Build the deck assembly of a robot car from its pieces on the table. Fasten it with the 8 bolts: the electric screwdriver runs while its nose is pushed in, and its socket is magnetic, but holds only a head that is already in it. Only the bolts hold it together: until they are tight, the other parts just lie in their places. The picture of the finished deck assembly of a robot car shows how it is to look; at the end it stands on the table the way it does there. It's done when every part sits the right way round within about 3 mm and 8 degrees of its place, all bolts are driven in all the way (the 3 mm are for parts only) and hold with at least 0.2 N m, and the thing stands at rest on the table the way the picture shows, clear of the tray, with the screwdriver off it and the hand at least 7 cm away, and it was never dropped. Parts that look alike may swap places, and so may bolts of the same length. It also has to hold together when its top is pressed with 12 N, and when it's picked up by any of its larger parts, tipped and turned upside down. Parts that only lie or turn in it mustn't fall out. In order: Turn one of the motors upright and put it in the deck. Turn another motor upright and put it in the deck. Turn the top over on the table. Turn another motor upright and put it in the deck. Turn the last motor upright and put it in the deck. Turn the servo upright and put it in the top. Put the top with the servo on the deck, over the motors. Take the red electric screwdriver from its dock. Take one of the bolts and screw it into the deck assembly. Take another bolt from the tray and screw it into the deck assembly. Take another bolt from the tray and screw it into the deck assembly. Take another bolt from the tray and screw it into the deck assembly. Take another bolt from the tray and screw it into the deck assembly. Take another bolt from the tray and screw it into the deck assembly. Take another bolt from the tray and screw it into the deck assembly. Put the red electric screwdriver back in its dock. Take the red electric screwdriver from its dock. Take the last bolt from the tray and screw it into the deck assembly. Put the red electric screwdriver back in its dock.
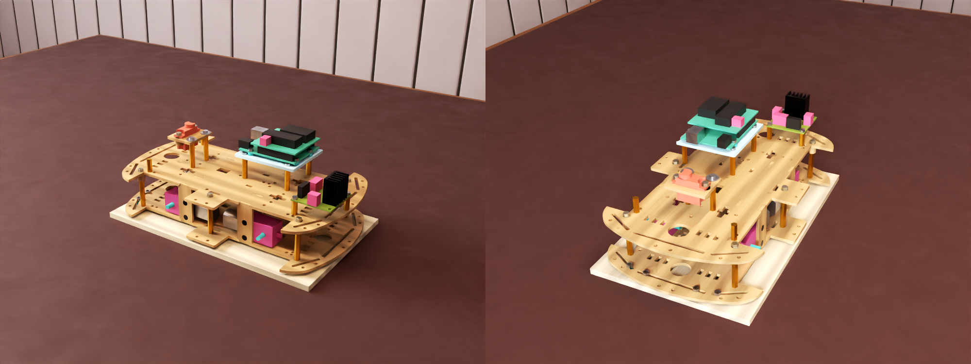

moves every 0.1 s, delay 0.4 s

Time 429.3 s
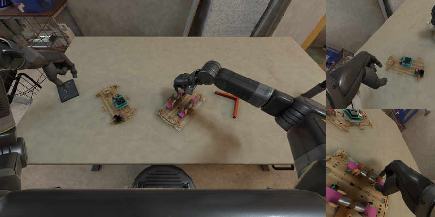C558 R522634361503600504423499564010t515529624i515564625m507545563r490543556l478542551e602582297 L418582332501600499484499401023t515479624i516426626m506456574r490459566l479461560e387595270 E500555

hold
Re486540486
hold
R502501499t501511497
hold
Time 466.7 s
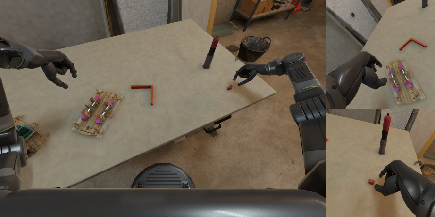C558 R603630379456588483465500594014t515527625i515567626m506544574r490540566l479539560e607576295 L418581331500600499484499401023t515479624i516426626m506456574r490459566l479461560e386594270 E500555

R491515497
R494510498
hold
hold
hold
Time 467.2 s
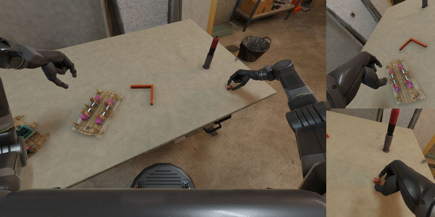C558 R597638377456588483463500593014t515527625i515567626m506544574r490540566l479539560e607581292 L418581331500600499484499401023t515479624i516426626m506456574r490459566l479461560e386594270 E500555

hold
R500499499
Rt500505500i500495500
Rt500506500i500494500
Rt500506500i500494500
Rt500505500i501494500
Rt500505500i501494500
Rt500505500i501493500
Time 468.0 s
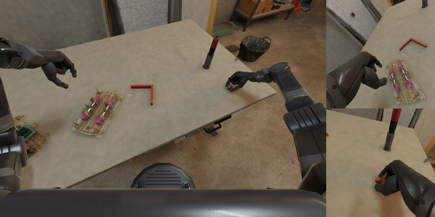C558 R596641377456588483464500593012t515528625i515566626m506543574r490540566l479539560e607583292 L418581332500600499484499401023t515479624i516426626m506456574r490459566l479461560e386594270 E500555

Rt500505498i500494498
Rt501513495i502487494m500500497r500500498l500500498
Rt502520492i503481491r500500497
Rt502521492m500500497l501500497
Ri504481492m500500497r500500497
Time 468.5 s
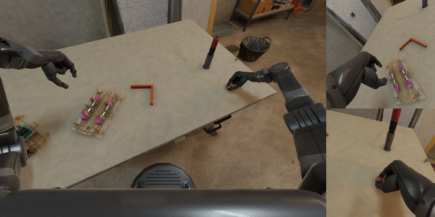C558 R596641377456588483464500593002t515534625i516558627m506543574r490540566l479539560e607583292 L418581332500600499484499401023t515479624i516426626m506456574r490459566l479461560e386594270 E500555

Rm500500497r500500497l501501497
Rm500500497
R500496499501499496500t505518493i496481491m500500497r499500497l500500498
R500491498503499491500t509516494i495481491m500500497l500500498
R499489497506500485500t507515494i493485493m500500497r500501497l500500498e525496476
